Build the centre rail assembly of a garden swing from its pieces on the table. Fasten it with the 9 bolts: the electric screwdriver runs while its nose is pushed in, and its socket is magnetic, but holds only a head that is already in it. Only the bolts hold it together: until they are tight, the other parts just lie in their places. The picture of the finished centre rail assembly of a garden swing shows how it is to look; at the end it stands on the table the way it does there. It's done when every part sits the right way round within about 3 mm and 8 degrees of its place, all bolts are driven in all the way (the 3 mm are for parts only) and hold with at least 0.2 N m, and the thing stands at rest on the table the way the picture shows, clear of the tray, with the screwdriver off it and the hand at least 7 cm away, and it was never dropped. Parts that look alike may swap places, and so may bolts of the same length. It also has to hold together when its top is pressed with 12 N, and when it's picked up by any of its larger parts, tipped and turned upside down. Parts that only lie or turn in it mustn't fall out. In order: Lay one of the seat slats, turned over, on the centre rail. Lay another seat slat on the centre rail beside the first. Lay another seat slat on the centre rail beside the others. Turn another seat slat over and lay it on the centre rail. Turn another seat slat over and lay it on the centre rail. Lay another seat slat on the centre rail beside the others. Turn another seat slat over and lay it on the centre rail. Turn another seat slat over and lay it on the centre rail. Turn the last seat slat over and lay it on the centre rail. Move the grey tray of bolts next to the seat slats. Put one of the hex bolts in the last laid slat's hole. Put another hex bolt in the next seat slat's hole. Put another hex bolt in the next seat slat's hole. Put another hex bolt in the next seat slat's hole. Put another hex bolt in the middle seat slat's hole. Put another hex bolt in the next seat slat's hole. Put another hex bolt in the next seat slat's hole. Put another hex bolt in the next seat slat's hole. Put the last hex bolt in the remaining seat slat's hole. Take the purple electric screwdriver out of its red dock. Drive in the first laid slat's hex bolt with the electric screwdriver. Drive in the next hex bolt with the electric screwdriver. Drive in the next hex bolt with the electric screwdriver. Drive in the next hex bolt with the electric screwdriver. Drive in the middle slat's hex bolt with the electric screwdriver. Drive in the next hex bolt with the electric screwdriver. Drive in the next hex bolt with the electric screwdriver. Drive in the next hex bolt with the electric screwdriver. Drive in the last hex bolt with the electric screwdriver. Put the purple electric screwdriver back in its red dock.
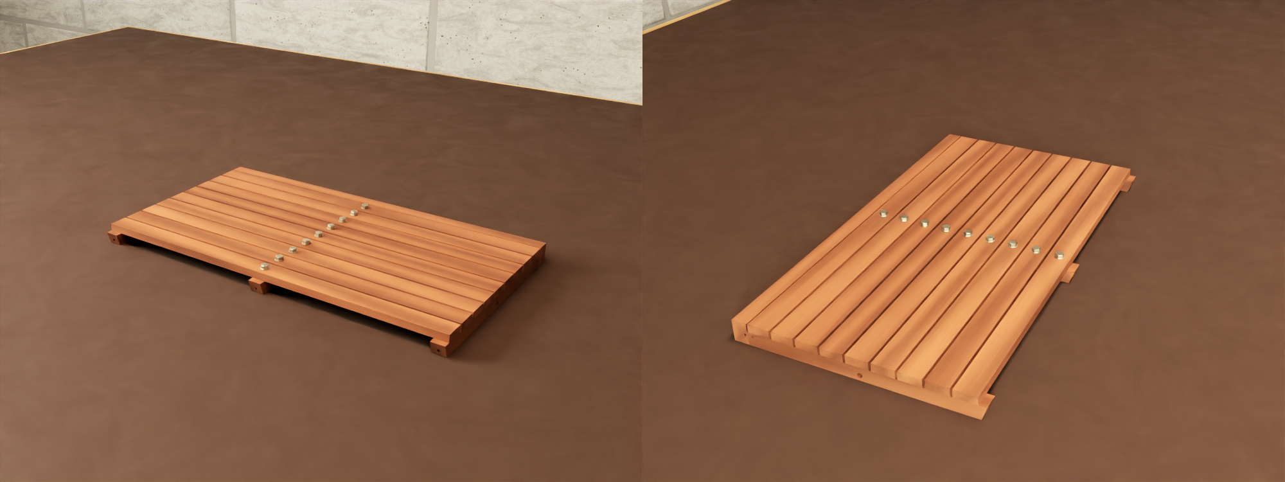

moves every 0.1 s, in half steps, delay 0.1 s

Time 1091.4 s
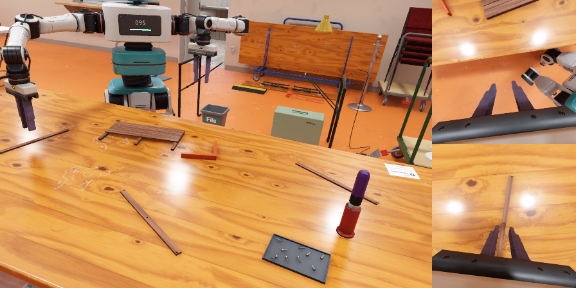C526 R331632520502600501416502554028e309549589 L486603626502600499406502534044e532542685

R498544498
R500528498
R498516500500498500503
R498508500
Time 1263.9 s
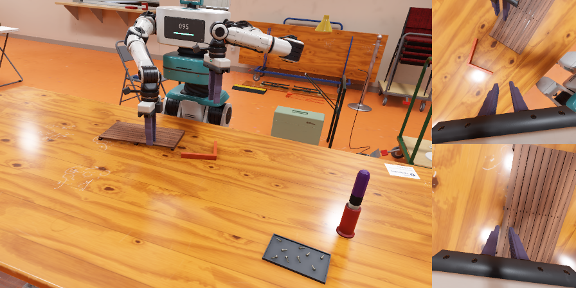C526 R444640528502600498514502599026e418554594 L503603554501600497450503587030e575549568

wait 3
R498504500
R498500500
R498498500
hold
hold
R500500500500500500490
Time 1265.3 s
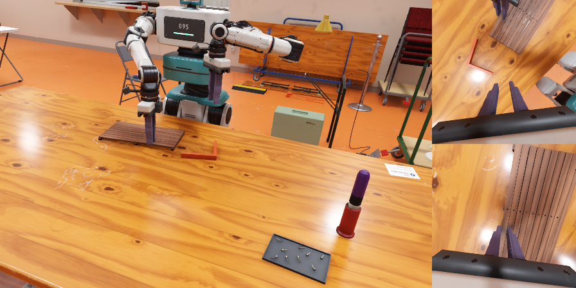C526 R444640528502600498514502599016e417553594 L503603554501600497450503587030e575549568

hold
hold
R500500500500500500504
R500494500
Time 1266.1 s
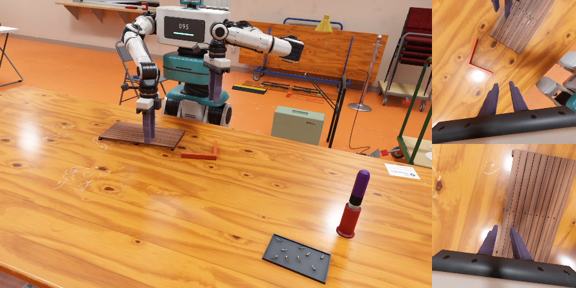C526 R443637528501600498514502599035e415551594 L503603554501600497450503587030e575549568

R445480507500502500503
R451484508
R462488506
R476494505
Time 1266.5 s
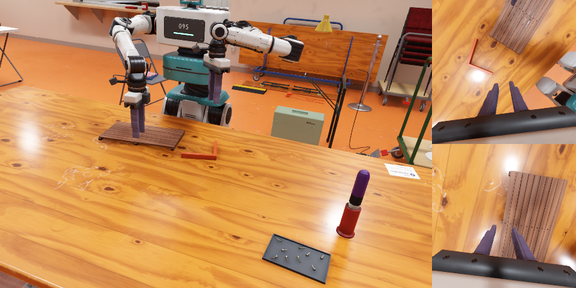C526 R431632529501600497515502599044e403546595 L503603554501600497450503587030e575549568

hold
hold
hold
hold
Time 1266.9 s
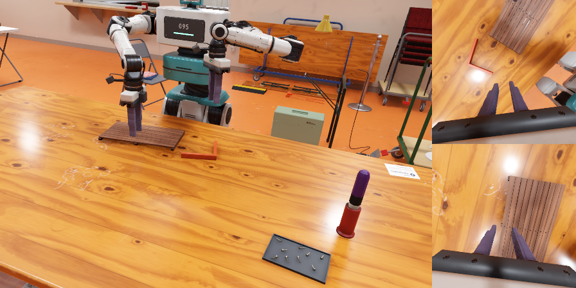C526 R429632530501600498515502599044e400545595 L503603554501600497450503587030e575549568

hold
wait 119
R494496507500492500500
R488490518500482500500
R480486528500474500500
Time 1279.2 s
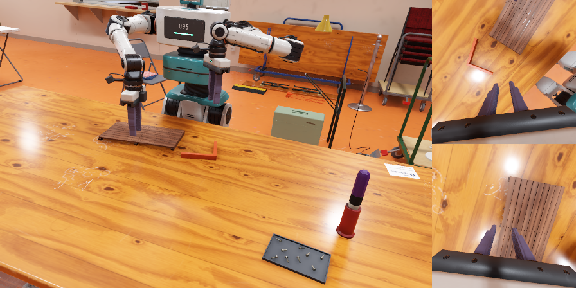C526 R429632530501600498512502599044e399544595 L503603554501600498450503587030e575549568

R474482537500468500500
R471480543500462500500
R470480547500458500500
R471480549502458500500
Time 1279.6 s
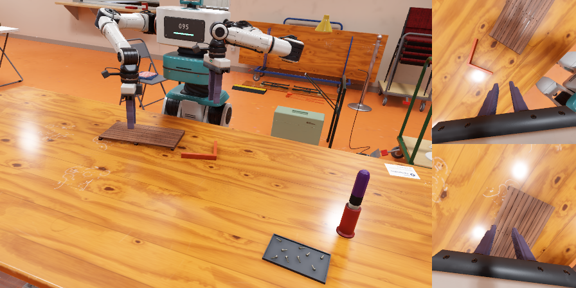C526 R422627540502600497484503599044e387538599 L503603554501600498450502587030e575549568

R471480549502458498500
R469478549502458498500
R469478549502458500500
R469478549502458500500
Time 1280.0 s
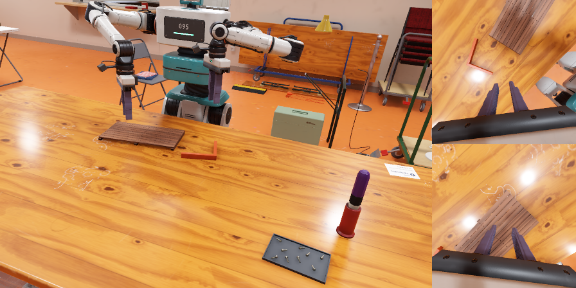C526 R415623550503600498453503588044e375533606 L503603554501600498450502587030e575549568

R470480547502458500500
R470480547500458500500
R471480549502458500500
R469480549502458500500
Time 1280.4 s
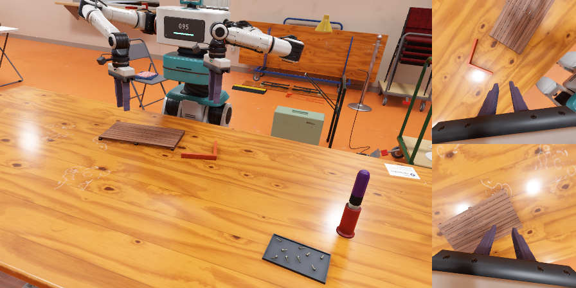C526 R408618561503600499427503568044e364529615 L503603554501600498450502587030e575549568

R469480549502458500500e464484544
R467480548502458500500
R469480551502458500500
R469480551500458500500
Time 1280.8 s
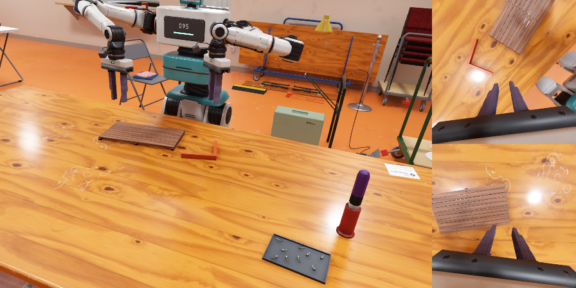C526 R401613571502600501408502540044e356526625 L503603554501600498450502587030e575549568

R469480551500456500500
R469480551502456500500
R469480549502458500500
R468480546502458500500
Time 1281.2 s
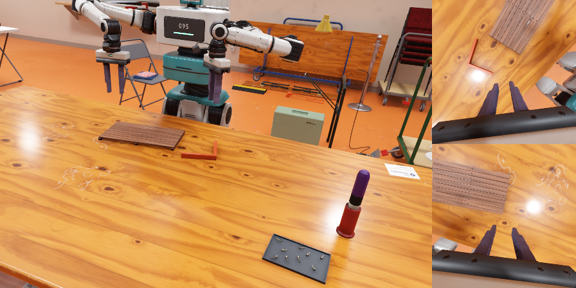C526 R394609582502600501400502507044e348526637 L503603554501600498450502587030e575549568

R468478544502458500500
R473482543502462500500
R478484538502466500500e486500546
R482488529502474500500
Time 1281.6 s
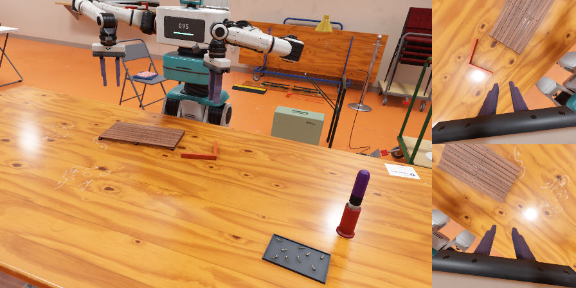C526 R387604592502600502403502477044e343527650 L503603554501600498450502587030e575549568

R486492520502482500500
R492494511500490500500
hold
hold
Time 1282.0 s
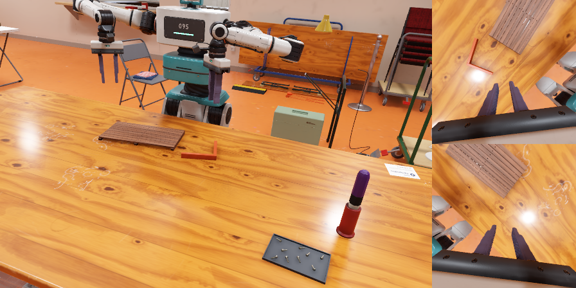C526 R385603595501600502406502465044e342527656 L503603554501600498450503587030e575549568

hold
hold
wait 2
B500500498
R497500504 L496500499500502500500 B500500494
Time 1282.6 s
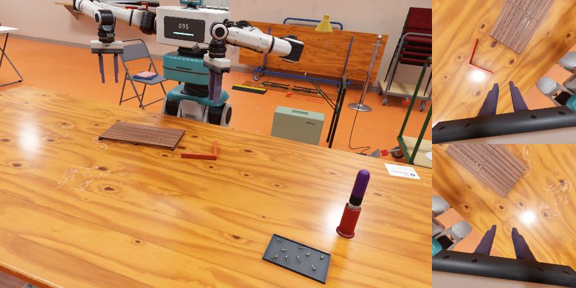C526 R385603595501600502406502465044e342527656 L503603554501600497450503587030e575549568

R494500509500502500500 L490500498 B500500488
R491500514500506500500 L484500497500504500500 B500500480
R488500518500506500500 L478500496500506500500 B500500473
R486500520500506500500 L476500497500506500500 B500500467
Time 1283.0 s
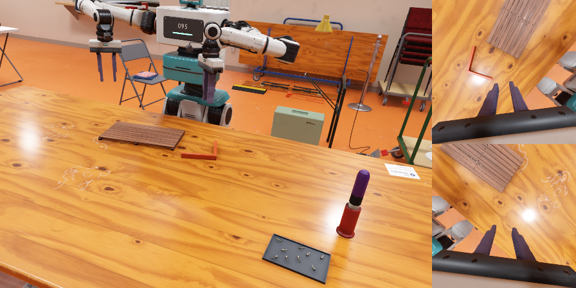C526 R381603602501600502404502472044e341528663 L495603552500600498457502590030e570549563

R488500520500506500500 L478500497500506500500 B500500462
R490500518500506500500 L478498497500506500500 B500500456
R490500518502504500500 L478498497500504500500 B500500450
R492502519502504500500 L480500500500504500500 B500500444
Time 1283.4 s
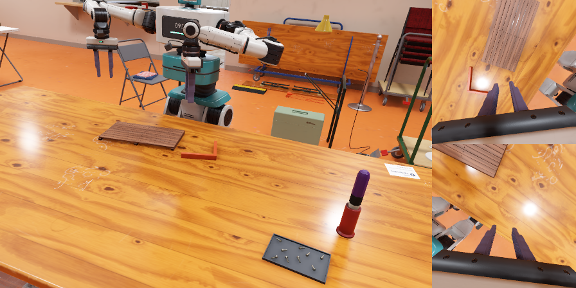C526 R372603619502600502401502489044e342530685 L476603551500600498473502596030e552550550

R494502519500506500500 L481500502500506500500 B500500440
R494500517 L481500502 B500500436
R497498516500504500500 L483500503500504502500 B500500431
R497500514500504500500 L485500503500504502500 B500500428
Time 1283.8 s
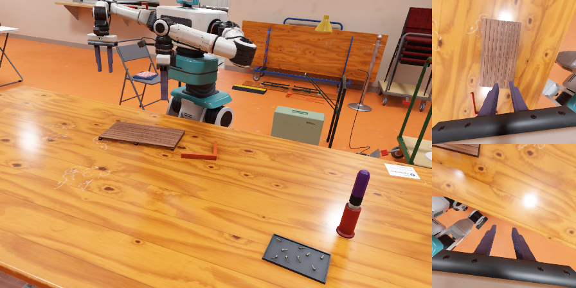C526 R364603644502600501401502512044e349532714 L450603554500600498495502600030e526550537

R499500514500504500500 L487500503498504500500 B500500425
R500500512 L491500504 B500500422
R500500510500502500500 L493500505500502500500 B500500420
R500500508 L493500505 B500500419
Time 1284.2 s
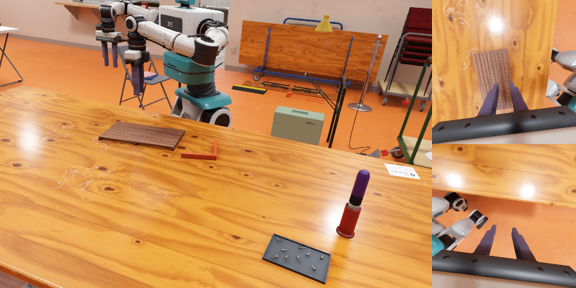C526 R364603674503600500407502537044e367533745 L423603564499600498522502598030e492550530

R501500506502502500500 L495500503500502500500 B500500419
R501500504 L498500502 B500500418
L498500502 B500500418
B500500419
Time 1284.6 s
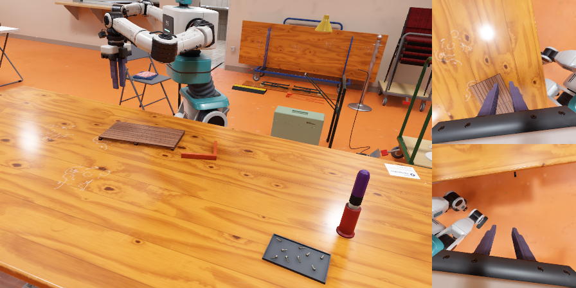C526 R371603704503600500420502561044e392534771 L399603582499600498547502588030e457550531

L502500498 B500500421
R499500496 L503500496 B500500422
R497498495 L503500496 B500500424
R497500495500498500500 L503500495502498500500 B500500427
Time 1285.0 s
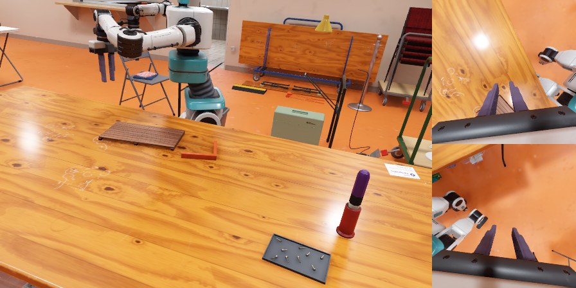C526 R384603728502600500438502578044e422534789 L382603603498600498567502574030e425550540

R495500493 L506500491 B500500431
R494500491500496500500 L506500489500496502500 B500500435
R492500490 L504500489 B500500440
R490500490500496500500 L505500487500496500500 B500500444
